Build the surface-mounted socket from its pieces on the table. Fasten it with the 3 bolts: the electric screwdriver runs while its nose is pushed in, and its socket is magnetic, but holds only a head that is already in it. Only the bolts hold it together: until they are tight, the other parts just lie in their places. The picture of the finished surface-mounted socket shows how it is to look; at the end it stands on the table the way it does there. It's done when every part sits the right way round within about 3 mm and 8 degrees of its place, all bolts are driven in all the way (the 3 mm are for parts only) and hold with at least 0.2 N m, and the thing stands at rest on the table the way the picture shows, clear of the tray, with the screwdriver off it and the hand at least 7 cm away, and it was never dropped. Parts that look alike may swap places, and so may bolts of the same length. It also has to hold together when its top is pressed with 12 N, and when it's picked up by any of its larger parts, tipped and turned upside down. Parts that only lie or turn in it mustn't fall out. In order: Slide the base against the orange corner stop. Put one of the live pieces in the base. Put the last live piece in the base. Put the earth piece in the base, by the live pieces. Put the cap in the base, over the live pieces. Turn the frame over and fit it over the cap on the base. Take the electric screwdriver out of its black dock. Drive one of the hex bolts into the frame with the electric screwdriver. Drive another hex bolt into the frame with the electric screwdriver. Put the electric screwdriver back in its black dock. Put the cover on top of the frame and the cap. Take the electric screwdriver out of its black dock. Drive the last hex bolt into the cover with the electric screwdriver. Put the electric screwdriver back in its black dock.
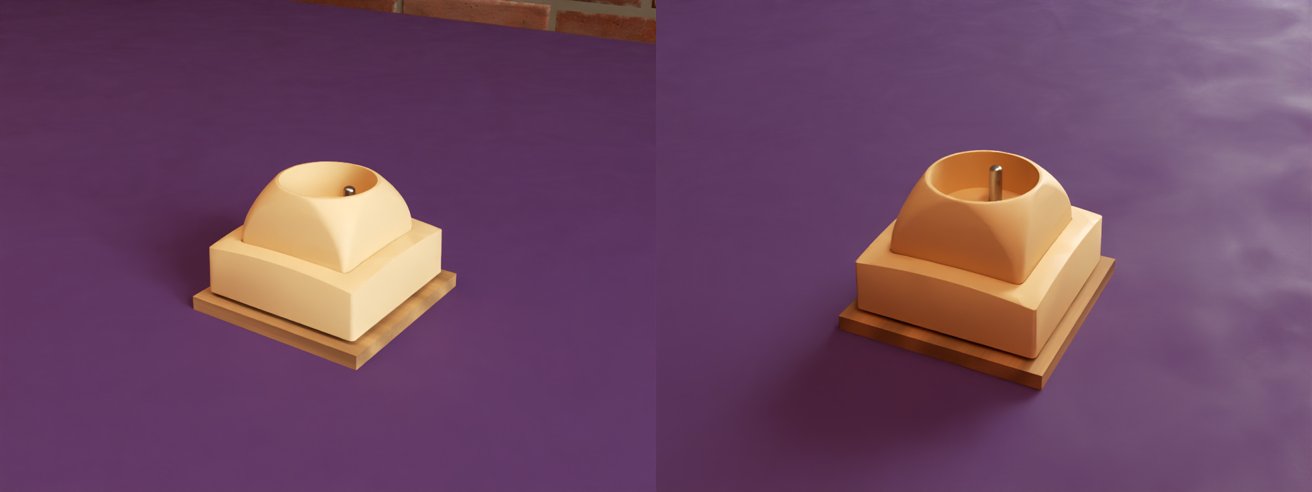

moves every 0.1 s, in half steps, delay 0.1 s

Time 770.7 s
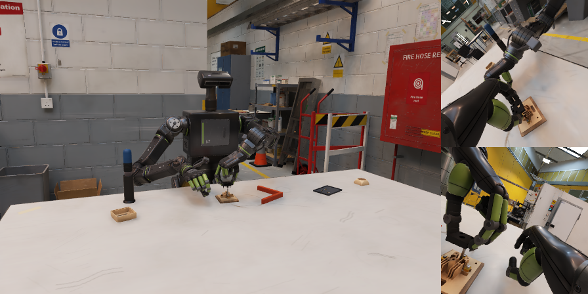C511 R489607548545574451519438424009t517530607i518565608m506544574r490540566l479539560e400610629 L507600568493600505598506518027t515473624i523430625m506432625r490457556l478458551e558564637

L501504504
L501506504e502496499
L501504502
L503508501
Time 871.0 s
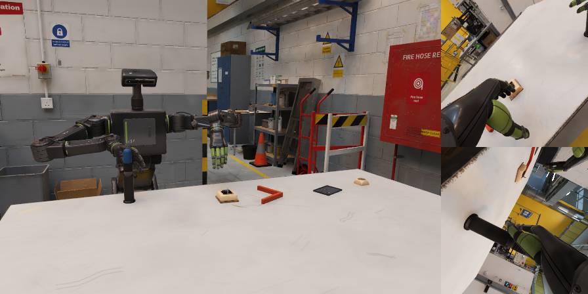C511 R402585556492526404600500492031t568588587i531628612m506640615r479632610l454611595e306573595 L494589602501600500490500600085t515503625i521403625m504403625r488402622l472403606e519551697

R496504472
R494502479
R493502481
Rt499498504
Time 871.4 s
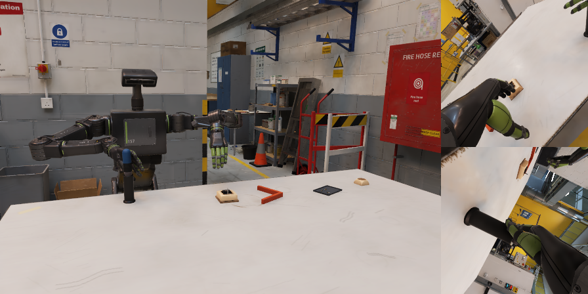C511 R402586552494527404600500493029t570590583i531628612m506640615r479632610l454611595e305573595 L494588603501600500490500599085t515503625i521403625m504403625r488402622l472403606e519550697

hold
Rt499497505
Rt499496506
Rt499495506
Rt499498503i500502498m500499500
Rt499499501i497487503m500491505r500496502l500499501
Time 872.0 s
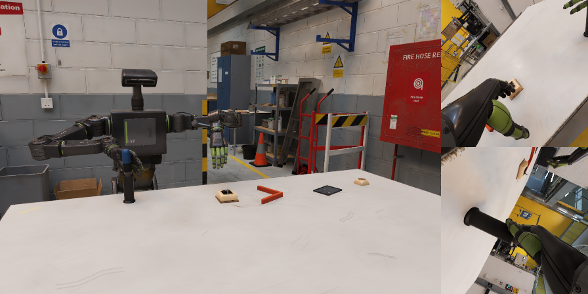C511 R402586551494528404600499494028t570590583i531627612m506640615r479632610l454611595e305573595 L494588603501600500490500599085t515503625i521403625m504403625r488402622l472403606e519550697

Rt497502500i494468501m500471508r503481507l503492504
Rt497504498i493459494m499455501r506462504l508476506
Rt496503499i495470489m499457492r506455495l511464499
Rt495503500m500476491r504467489l510469493
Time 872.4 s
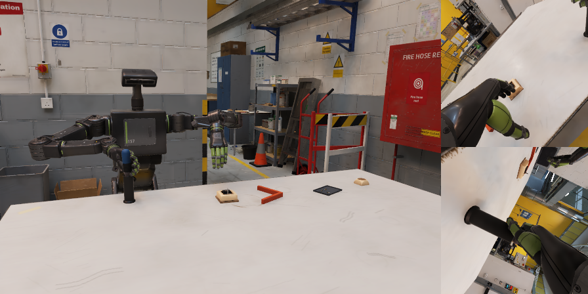C511 R402586551494527404600500493000t569594579i524586609m505594618r485594615l462588600e305573595 L494588602501600500490500600085t515503625i521403625m504403625r488402622l472403606e519550697

Rl507480491
Rt495501502i500497497m500497497l504489493
Ri500497497l503491495
Rt497500501i500498498m500484491r501487493l502494497
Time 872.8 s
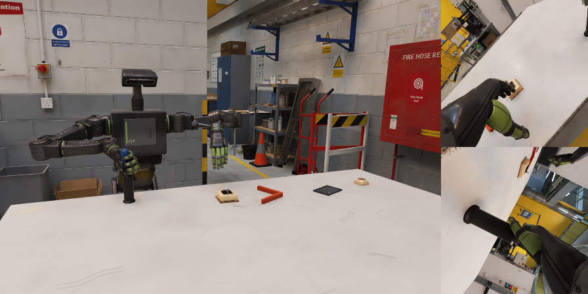C511 R402586550493527404600500493000t565596579i523580605m505585611r487578606l468570591e305573595 L494589602501600500490500599085t515503625i521403625m504403625r488402622l472403606e519550697

R493500498498500501500t499500501i500494495m500482488r501483488l501494495
R493500498499500503500i500493495m500494496r500494496
R493500498500502504500i500493495m500495497r500496497l501494496
R496500500500502504500i499493496m500495496r500496496
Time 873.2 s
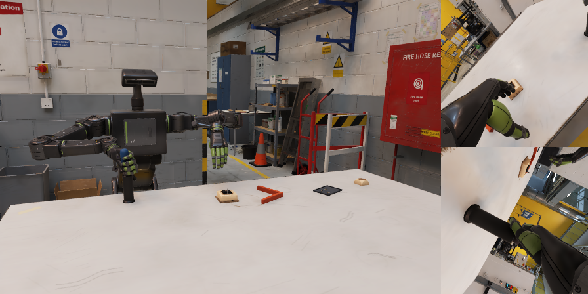C511 R402586550492527404600502492000t566596578i523577602m505572604r487566598l468567589e306573595 L494589602501600500490500600085t515503625i521403625m504403625r488402622l472403606e519550697

R496500500502500506500i499492496r501494496l501495497
R494500500502500506500i499492496m500494495r501495496l501495497
R494498500500500506500i500493496m500495495r500496496
R496498500500500506500r500497496
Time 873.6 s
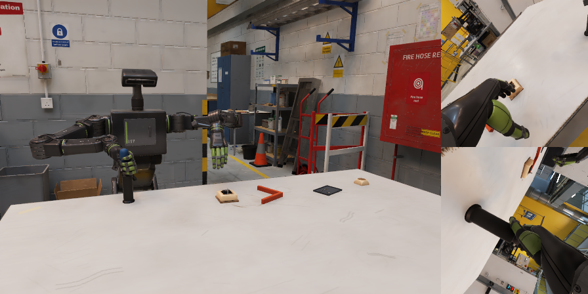C511 R402586549491528405599506492000t566597577i522573602m505564599r488559593l469562587e307571594 L494589602501600500490500600085t515503625i521403625m504403625r488402622l472403606e519550697

R498498501m500496496r500497497l501498499
R498498501i500495496m500496496r500497497
R500496500r500497497l500498499
R499496498i500495497m500496496r500497497l500498499
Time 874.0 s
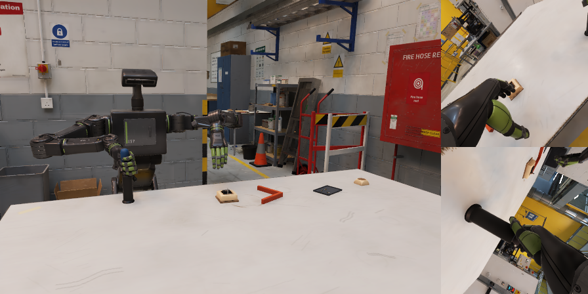C511 R403586549490529405599508492000t566597577i523570601m505561597r488556591l470560586e308571594 L494589602501600500490500600085t515503625i521403625m504403625r488402622l472403606e519550697

R501496497i500495497r500497497
R501494497m500496496r500497497l500498499
R501494497i500495497r500497497
R502494495m500497496r500498497l500498499
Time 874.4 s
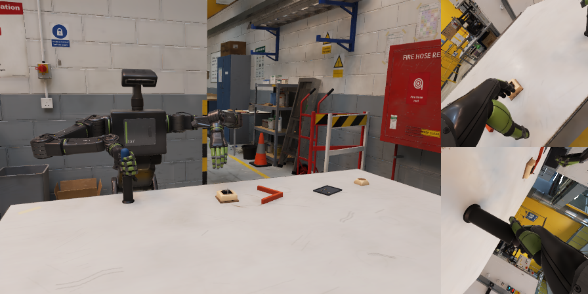C511 R403586548490529405599508492000t566596577i523566600m505557595r488552589l469558585e309571593 L494588602501600500490500600085t515503625i521403625m504403625r488402622l472403606e519550697

R502494495i500496497m500497496r501498497l501498499
R502494495i499496497m501497496r501498497l501498499
R502492495i499496497m501497496r500498497l501498499
R502492495i500496497m501497496r500498496
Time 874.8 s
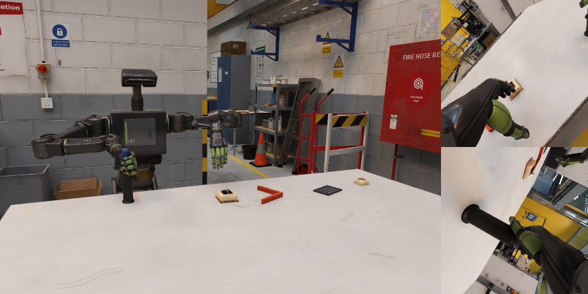C511 R404586548491529405599508493000t566596577i522563598m505554594r488550588l470556584e310571593 L494588602501600500490500600085t515503625i521403625m504403625r488402622l472403606e519551697

R502492495i500496497m500497496r500498496l500498499
Ri500496497m500497496r500498496
R499492498i500496496m500497495r500498496l500498499
Ri500496496m500497495r500498496l500498499
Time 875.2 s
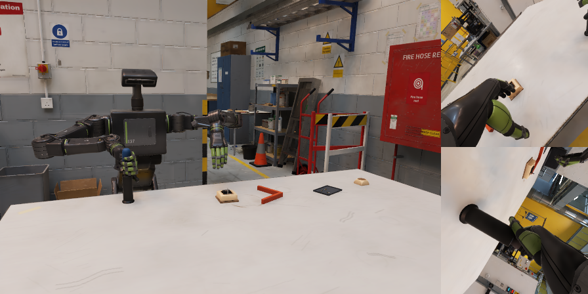C511 R405586548491528405599508493000t567596577i522559597m505550592r488548586l470554583e310571593 L494589602501600500490500600085t515503625i521403625m504403625r488402622l472403606e519551697

R497492499i500496496m500497495r500498496
Rr500498496l501499498
Ri499496496m500497495r500498496l501499498
Rr500498496
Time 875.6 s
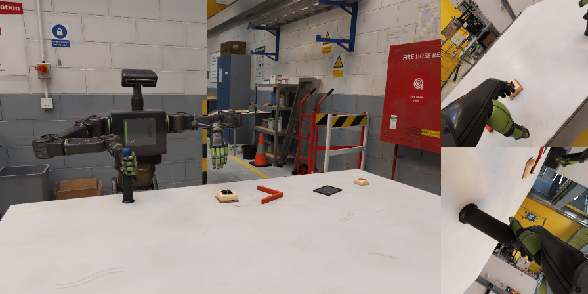C511 R405586547491528404599508493000t567596577i522557596m505548591r488545585l471553582e310571593 L494589602501600500490500600085t515503625i521403625m504403625r488402622l472403606e519551697

Ri500496496l500499498
Rm500498495r500498496l500499498
Ri500496496m500498495l500499498
Rm500498495r500498496
